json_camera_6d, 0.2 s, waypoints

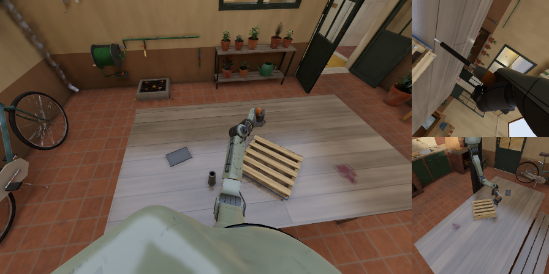R 357 -106 886, 98 -5 20, -17 -71 69, 0, tips 44 76 123, 27 49 77, 7 48 77, -13 45 71. Base. Head 50 50. Camera 845, 0 -64 -77
{"arm": {"position": [0.357, -0.106, 0.886], "rotation": [-0.109, 0.706, 0.699, -0.173, -0.706, 0.687], "gripper": 0.000, "thumb": [0.044, 0.076, 0.123], "index": [0.027, 0.049, 0.077], "middle": [0.007, 0.048, 0.077], "ring": [-0.013, 0.045, 0.071]}, "base": [0.000, 0.000, 0.000], "head": [0.871, 0.872]}

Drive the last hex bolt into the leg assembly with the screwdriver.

{"arm": {"position": [0.385, -0.119, 0.890], "rotation": [-0.033, 0.689, 0.724, -0.245, -0.708, 0.663], "gripper": 0.000, "thumb": [0.043, 0.078, 0.122], "index": [0.028, 0.056, 0.069], "middle": [0.007, 0.055, 0.073], "ring": [-0.014, 0.046, 0.068]}, "base": [0.000, 0.000, 0.000], "head": [0.868, 0.873]}
